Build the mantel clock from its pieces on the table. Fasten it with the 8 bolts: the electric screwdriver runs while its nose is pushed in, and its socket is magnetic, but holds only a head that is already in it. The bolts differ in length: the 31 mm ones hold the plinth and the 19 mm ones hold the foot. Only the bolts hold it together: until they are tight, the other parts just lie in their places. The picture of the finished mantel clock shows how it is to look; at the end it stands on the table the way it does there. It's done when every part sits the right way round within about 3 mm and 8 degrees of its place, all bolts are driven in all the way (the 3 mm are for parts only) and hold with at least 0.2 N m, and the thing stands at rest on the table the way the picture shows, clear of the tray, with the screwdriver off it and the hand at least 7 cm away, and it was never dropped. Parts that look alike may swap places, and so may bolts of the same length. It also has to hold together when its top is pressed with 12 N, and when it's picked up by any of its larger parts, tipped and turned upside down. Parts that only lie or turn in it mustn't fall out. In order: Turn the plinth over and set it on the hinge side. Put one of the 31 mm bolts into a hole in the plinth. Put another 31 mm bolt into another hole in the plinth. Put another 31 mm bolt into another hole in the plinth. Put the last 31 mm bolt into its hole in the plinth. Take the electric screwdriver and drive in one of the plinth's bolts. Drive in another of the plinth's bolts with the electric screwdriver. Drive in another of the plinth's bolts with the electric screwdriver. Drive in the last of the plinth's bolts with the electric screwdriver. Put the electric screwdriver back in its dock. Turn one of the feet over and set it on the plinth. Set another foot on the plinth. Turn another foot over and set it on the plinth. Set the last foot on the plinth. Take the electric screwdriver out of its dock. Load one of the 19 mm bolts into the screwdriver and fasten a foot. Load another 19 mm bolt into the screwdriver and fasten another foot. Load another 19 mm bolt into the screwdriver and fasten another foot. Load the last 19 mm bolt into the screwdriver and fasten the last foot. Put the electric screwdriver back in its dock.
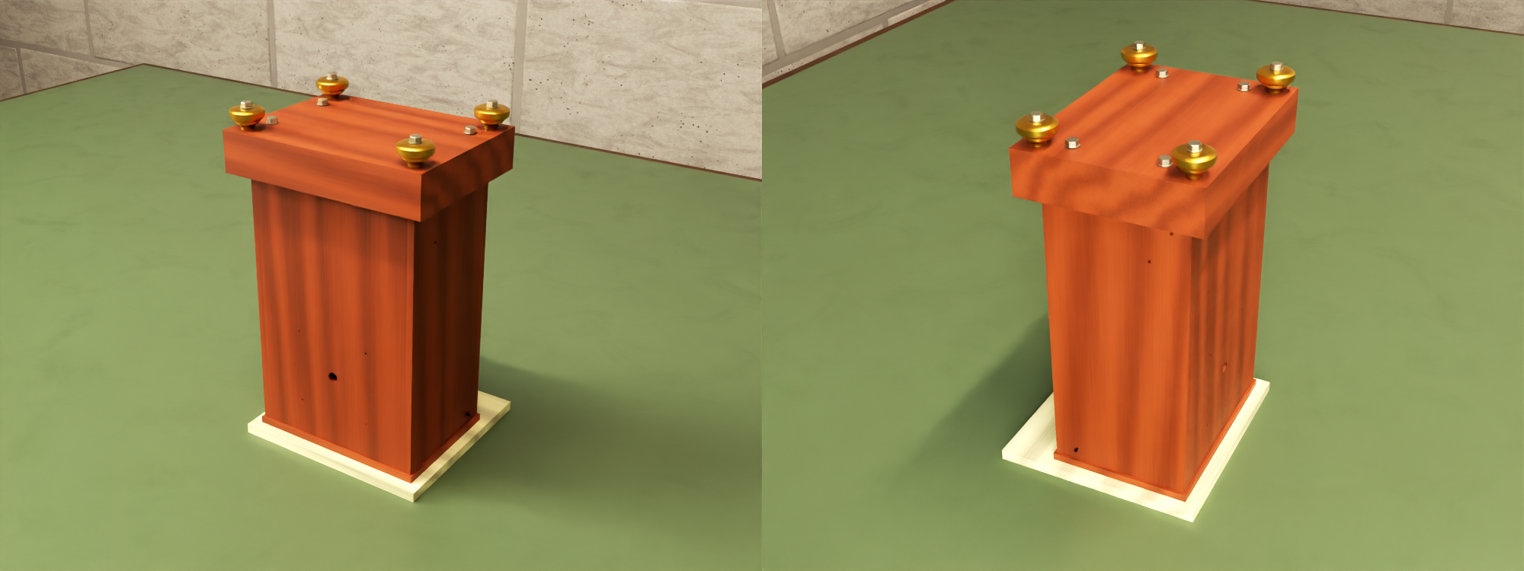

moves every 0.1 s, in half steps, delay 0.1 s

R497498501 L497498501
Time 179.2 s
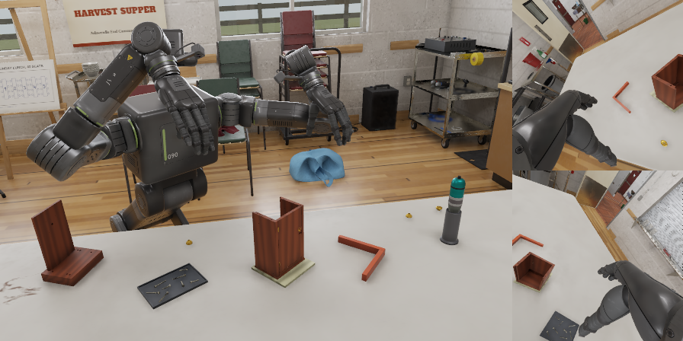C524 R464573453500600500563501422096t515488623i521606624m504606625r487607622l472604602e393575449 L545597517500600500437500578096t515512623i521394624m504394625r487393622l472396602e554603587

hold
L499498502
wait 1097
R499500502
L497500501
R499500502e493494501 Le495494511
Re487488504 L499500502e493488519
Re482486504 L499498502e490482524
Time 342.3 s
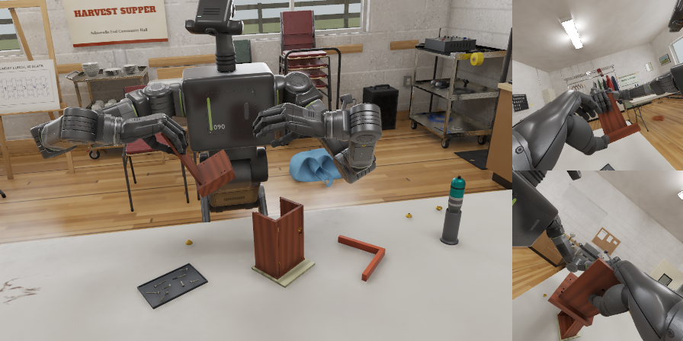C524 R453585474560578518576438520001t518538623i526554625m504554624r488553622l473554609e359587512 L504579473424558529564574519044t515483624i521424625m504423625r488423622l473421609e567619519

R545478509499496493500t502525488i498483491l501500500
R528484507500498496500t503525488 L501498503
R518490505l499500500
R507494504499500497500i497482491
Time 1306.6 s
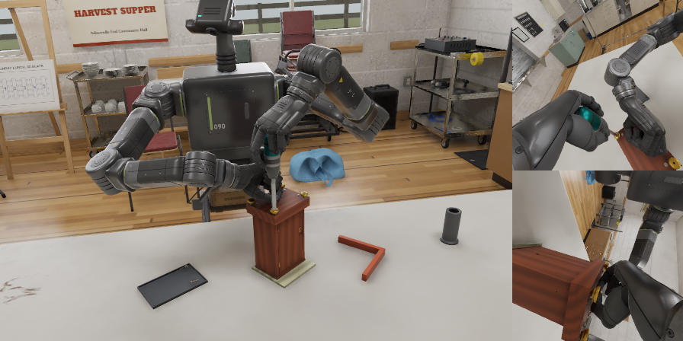C524 R512619466583550474530500595000t517539605i519556607m507544568r490541560l478540555e401605490 L505586452493600506581502559030t520474623i524432624m508425625r490457556l478458551e570584508

Lt496504501i499496501m498501500r500504505l500501504
L499498502498500499500t498503500i500497500r500502506l501501506
L500498500496498498500i500499500r500499503
L500498500495498497500r500499503l501501504
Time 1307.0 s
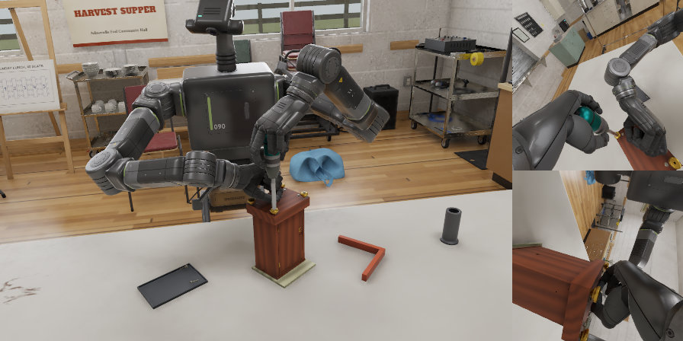C524 R512619466583550474530500595000t517539605i519556607m507544568r490541560l478540555e401605490 L505586451493600505581503559039t515480624i523426625m506425625r490460563l479460557e570584508

L502498501493498496500r500500502l500500502
L502498501493498496500
L502498501493498496500r500501501l500500501
L500498500492498498500
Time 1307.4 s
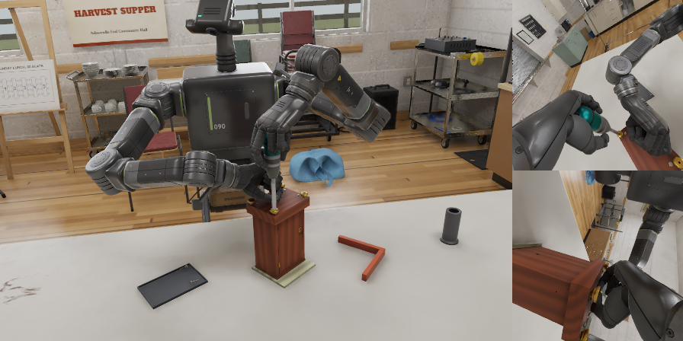C524 R512619466583550474530501595000t517539605i519556607m507544568r490541560l478540555e401605490 L506586451496600500580503560040t515480624i523426625m506426625r490460565l479461559e571584508

L503498499492498498500
L502498501493498496500
hold
hold
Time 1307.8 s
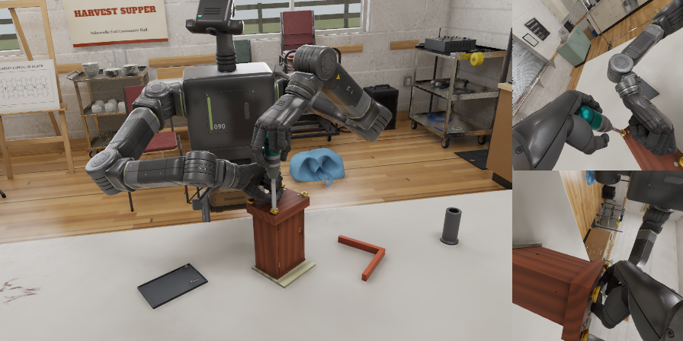C524 R512619466583550474530501595000t517539605i519556607m507544568r490541560l478540555e401605490 L506585451498600495579505561040t515480624i523426625m506426625r490460566l479461560e572584509

hold
hold
hold
hold
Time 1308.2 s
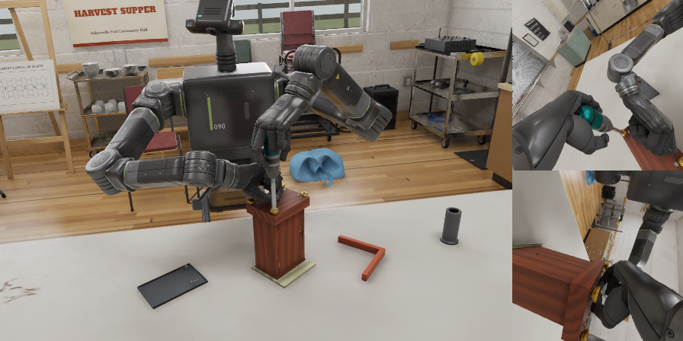C524 R512619466583550474530501595000t517539605i519556607m507544568r490541560l478540555e401605490 L506585451498600495579505561040t515480624i523426625m506426625r490460566l479461560e572584509

hold
hold
hold
hold
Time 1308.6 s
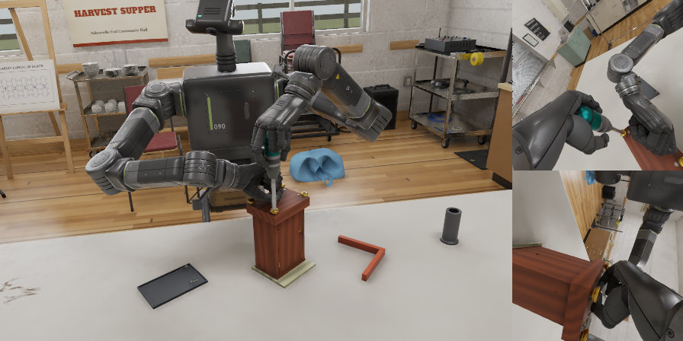C524 R512619466583550474530501595000t517539605i519556607m507544568r490541560l478540555e401605490 L506585451498600495579505561040t515480624i523426625m506426625r490460566l479461560e572584509

hold
hold
hold
hold
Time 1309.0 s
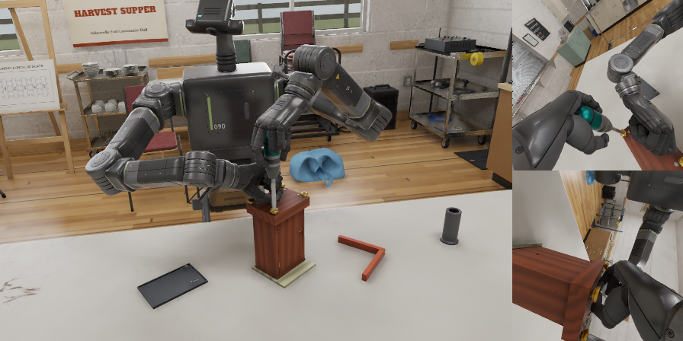C524 R512619466583550474530501595000t517539605i519556607m507544568r490541560l478540555e401605490 L506585451498600495579505561040t515480624i523426625m506426625r490460566l479461560e572584509

hold
L499498502
hold
hold
